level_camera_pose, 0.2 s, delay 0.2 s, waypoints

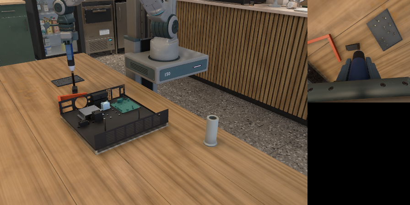R -396 373 1281, 0 100 0, -14 0 99, 33. Base. Camera 1304, 0 43 90, 100 0 0
R401593570500600500486500599033 B500500500

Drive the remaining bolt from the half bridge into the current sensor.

R401592570500600500481500598023
